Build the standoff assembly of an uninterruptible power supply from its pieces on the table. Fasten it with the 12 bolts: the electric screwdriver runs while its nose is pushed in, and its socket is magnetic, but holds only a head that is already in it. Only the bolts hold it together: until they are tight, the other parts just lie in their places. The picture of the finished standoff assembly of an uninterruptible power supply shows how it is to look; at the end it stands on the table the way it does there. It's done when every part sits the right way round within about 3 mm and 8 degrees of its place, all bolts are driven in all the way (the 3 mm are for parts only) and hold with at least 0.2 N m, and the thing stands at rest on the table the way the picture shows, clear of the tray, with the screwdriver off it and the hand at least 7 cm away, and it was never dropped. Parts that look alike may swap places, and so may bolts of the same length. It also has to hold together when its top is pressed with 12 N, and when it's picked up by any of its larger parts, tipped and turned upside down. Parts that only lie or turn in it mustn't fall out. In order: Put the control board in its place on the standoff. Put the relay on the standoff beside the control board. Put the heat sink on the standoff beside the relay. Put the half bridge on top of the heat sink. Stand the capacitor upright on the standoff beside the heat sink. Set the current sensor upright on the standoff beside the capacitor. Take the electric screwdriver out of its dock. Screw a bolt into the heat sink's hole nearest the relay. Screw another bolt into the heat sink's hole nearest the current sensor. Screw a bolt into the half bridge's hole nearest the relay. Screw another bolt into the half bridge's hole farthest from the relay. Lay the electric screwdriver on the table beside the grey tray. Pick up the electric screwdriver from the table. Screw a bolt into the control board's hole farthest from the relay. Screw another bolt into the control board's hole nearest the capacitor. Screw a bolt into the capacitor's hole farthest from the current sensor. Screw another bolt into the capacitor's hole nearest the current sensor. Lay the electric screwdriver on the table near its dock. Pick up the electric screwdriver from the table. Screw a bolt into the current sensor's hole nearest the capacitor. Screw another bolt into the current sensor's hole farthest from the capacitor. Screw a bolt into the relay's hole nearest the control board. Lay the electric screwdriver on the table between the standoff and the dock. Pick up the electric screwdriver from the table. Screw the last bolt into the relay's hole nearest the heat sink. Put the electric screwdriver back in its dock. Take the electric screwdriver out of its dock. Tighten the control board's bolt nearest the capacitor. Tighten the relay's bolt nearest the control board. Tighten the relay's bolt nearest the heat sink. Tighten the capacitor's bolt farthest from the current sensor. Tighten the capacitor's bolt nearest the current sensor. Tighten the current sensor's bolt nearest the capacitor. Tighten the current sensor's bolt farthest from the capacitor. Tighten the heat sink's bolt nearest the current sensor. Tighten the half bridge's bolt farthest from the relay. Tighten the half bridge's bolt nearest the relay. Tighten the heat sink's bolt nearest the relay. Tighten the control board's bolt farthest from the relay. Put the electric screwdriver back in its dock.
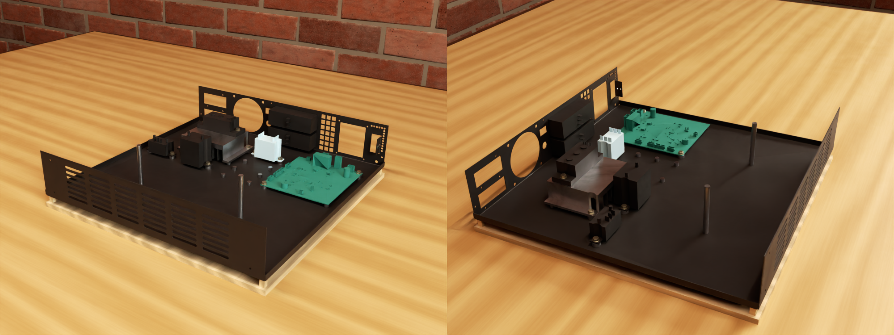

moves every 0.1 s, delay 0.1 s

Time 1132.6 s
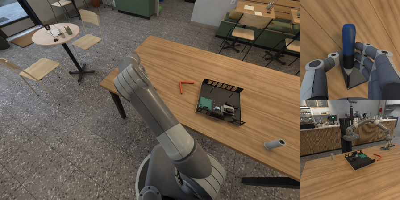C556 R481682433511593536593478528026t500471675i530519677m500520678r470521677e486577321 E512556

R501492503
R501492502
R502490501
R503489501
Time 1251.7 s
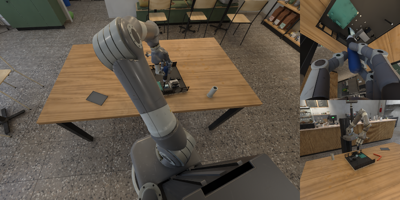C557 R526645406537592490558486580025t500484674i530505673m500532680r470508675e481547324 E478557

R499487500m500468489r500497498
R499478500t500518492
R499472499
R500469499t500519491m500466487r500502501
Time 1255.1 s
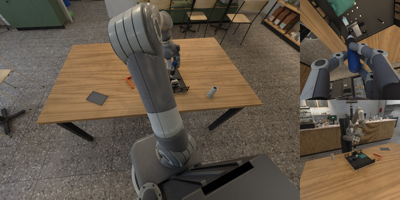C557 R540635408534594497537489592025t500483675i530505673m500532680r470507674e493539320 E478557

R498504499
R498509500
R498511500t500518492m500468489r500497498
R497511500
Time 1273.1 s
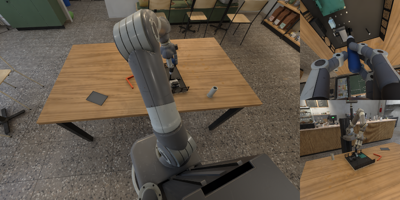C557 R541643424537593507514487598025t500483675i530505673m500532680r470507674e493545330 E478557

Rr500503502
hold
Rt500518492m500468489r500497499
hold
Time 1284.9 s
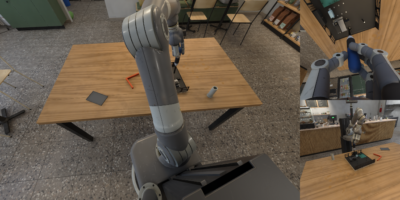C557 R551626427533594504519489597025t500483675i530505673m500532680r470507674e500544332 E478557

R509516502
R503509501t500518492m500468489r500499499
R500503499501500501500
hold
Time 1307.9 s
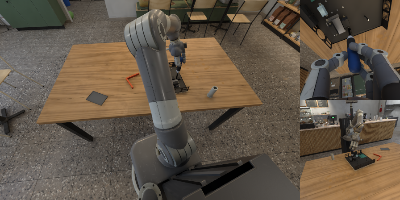C557 R556643428536593504522488597025t500484675i530505673m500532680r470507674e498549338 E478557

hold
Rm500468489r500498499
hold
R501502500
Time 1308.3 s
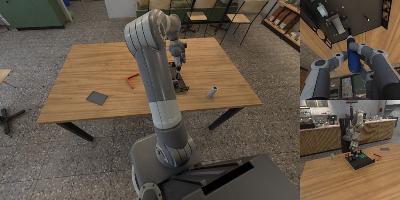C557 R556643428536593504522488597025t500484675i530505673m500532680r470508675e498549338 E478557

R501503500
R500504500m500466488r500502501
R499504500
hold
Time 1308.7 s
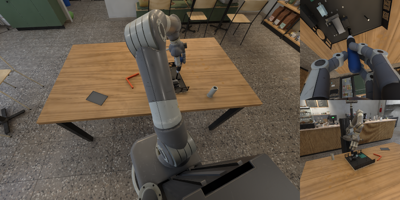C557 R556644428536593504522488597025t500484675i530505673m500532680r470508675e498549338 E478557

R500504500m500468489r500498499
hold
hold
R500503499t500518492m500466488r500501501
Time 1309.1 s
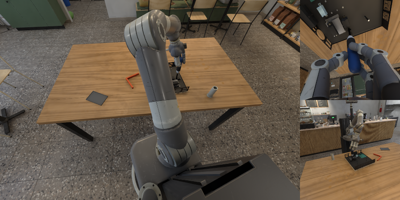C557 R556644428536593504522488597025t500484674i530505673m500532680r470507674e498549338 E478557

Rr500502501
R500503500
Rm500468489r500498499
hold
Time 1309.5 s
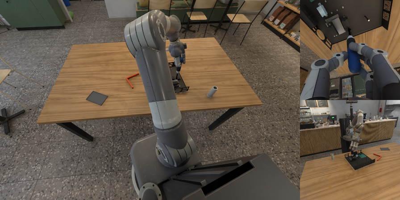C557 R556644428536593504522488597025t500484674i530505673m500532680r470508675e498549338 E478557

hold
hold
R500503500m500466488r500502501
hold
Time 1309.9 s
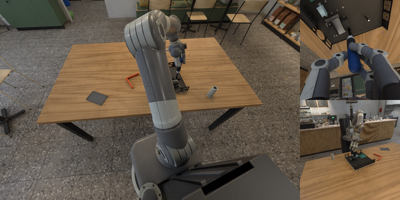C557 R556645428536593504522488597025t500484674i530505673m500532680r470507674e498549338 E478557

R500504500
Rm500468489r500498499
hold
hold
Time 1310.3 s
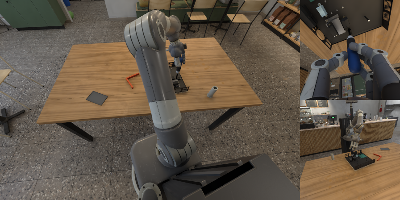C557 R556645428536593504522488597025t500484674i530505673m500532680r470508675e498550339 E478557

Rm500466488r500501501
R500504500r500502501
hold
Rm500467488r500498498
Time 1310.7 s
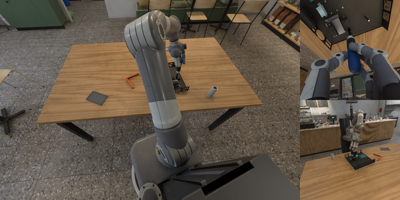C557 R556645428536593504522488597025t500484674i530505673m500532680r470508675e498550339 E478557

hold
Rm500467489
Rm500466487r500502501
Rr500503502
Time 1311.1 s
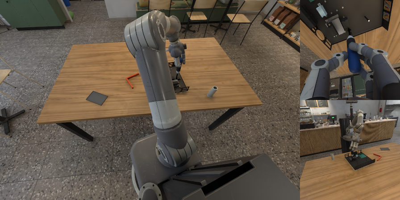C557 R556645428536593504522488597025t500484674i530505673m500532680r470506673e498550339 E478557

R500503499
Rm500468489r500498499
hold
R500504500
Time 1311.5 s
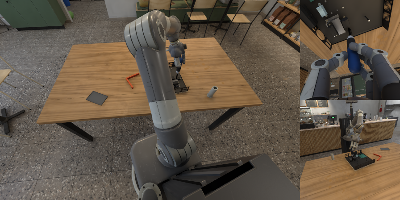C557 R556645428536593504522488597025t500484675i530505673m500532680r470508675e498550339 E478557

hold
Rm500466488r500502501
hold
R500504500
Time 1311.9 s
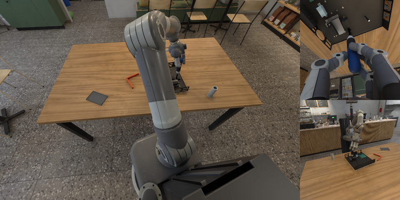C557 R556645428536593504522488597025t500484675i530505673m500532680r470507674e498550339 E478557

Rm500468489r500498499
hold
hold
Rm500466488r500501501
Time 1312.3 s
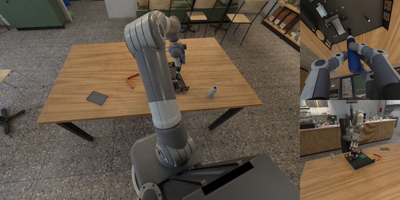C557 R556645428536593504522488597025t500484675i530505673m500532680r470507674e498550339 E478557

Rr500502501
hold
Rm500468489r500498499
hold
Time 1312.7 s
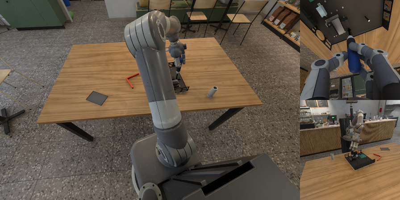C557 R556645428536593504522488597025t500484675i530505673m500532680r470508675e498550339 E478557

hold
Rm500466488r500501501
Rr500502501
hold
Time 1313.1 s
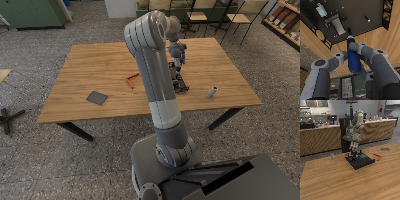C557 R556645428536593504522488597025t500484675i530505673m500532680r470507675e498550339 E478557

Rm500468489r500498499
hold
hold
Rm500466488r500502501
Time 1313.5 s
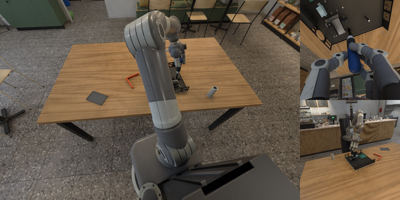C557 R556645428536593504522488597025t500484675i530505673m500532680r470507674e498550339 E478557

hold
hold
Rm500468489r500498499
Rr500497498
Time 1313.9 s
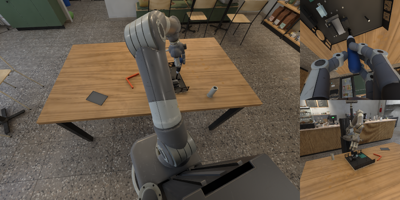C557 R556645428536593504522488597025t500484675i530505673m500532680r470508675e498550339 E478557

hold
Rm500466488r500501501
Rr500503502
hold
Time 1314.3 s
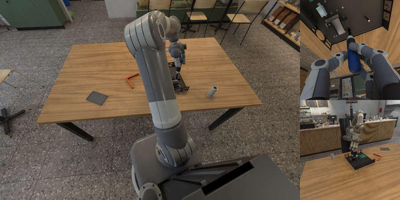C557 R556645428536593504522488597025t500484675i530505673m500532680r470508675e498550339 E478557

Rm500468489r500498498
hold
hold
Rm500466488r500502501
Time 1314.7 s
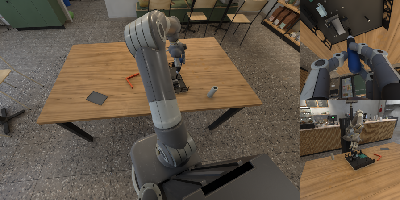C557 R556645428536593504522488597025t500484675i530505673m500532680r470507674e498550339 E478557

Rr500503502
hold
Rm500468489r500498499
hold
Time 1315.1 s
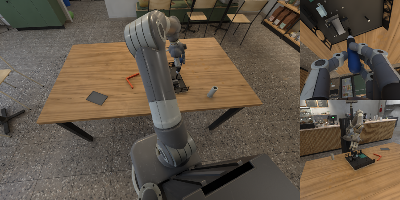C557 R556645428536593504522488597025t500484675i530505673m500532680r470509675e498550339 E478557

hold
R500502500m500466488r500501501
R500499499
R500495499
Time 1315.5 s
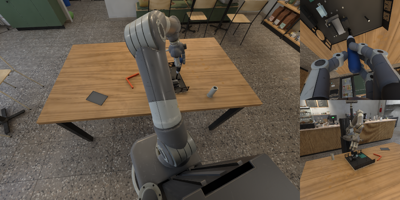C557 R556645428536593504522488597025t500484675i530505673m500532680r470508675e498549338 E478557

R499489499m500468489r500498499
R499482500e498496496
R498473499
R498469499
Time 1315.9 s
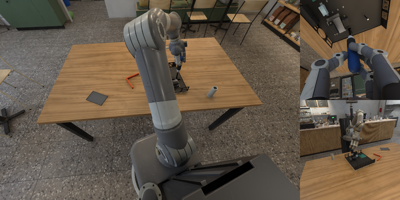C557 R556638427536593503522488597025t500483675i530505673m500532680r470507674e498548336 E478557

R499465500
R500463500m500466488r500502501
R502468501m500468489r500499500
R506477502r500499499
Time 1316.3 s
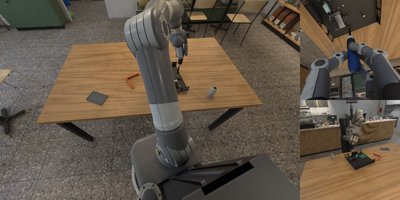C557 R556623428536593504522488597025t500483675i530505673m500532680r470507674e500544333 E478557

R513492504500501501500
R519508506500502502500m500466488r500502501
R523524505499503502500
R524532505499502502500m500468489r500499500
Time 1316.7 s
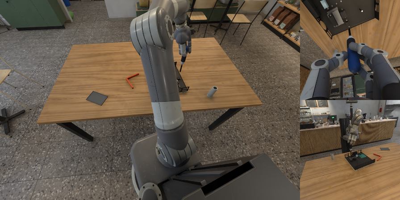C557 R563626430534594502525489596025t500483675i530505673m500532680r470507674e504547338 E478557

R520530503500501502500
R513523501501501501500
R506514500r500499499
R500507500
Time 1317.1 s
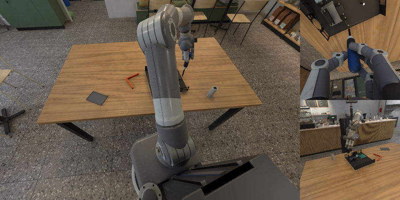C557 R569637430532595501527490596025t500483675i530505673m500532680r470506674e506550342 E478557

R500502500m500466488r500503501
hold
Rt500519491
Rt500518492m500468489r500498499
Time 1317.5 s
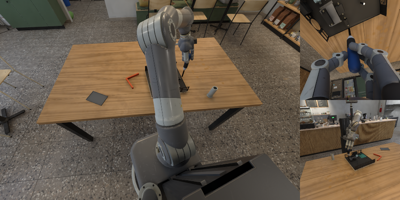C557 R570638431532595501526490596025t500483675i530505673m500532680r470508675e506551343 E478557

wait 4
Rt500519491m500466487r500502501
hold
Rt500518492m500468489r500499500
hold
Rr500498499
hold
hold
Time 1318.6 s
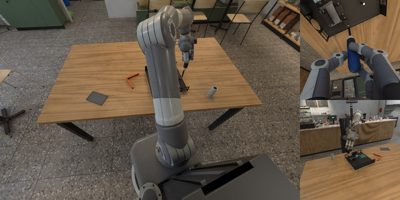C557 R570638431532595501526490596025t500483675i530505673m500532680r470506674e506551343 E478557

Rt500519491m500466487r500503501
hold
Rt500518492m500468489r500499500
hold
R499501500499500501500
R499503501499500502500
R499506501499500501500
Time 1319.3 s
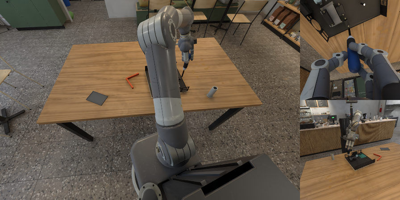C557 R569639431531595500526491596025t500483675i530505673m500532680r470506674e507551343 E478557

R498508500t500519491m500466488r500503501
R496507499t500518492m500468489r500500499
R497504499
R498502499
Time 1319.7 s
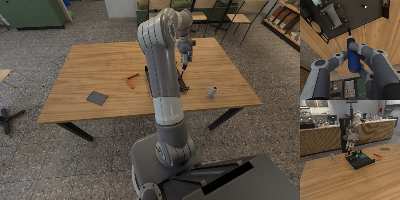C557 R568642431531595500527492596025t500483675i530505673m500532680r470507674e506552345 E478557

R499502500500500501500t500519492m500466488r500502502
R499502500t500519491
Rt500518492m500468489r500499500
hold
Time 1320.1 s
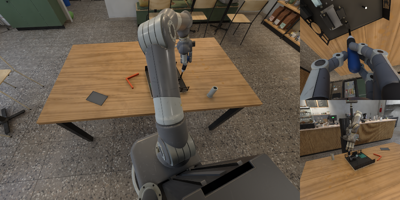C557 R568643431530595500527492596025t500483675i530505673m500532680r470508675e506553345 E478557

R500499500
hold
hold
hold
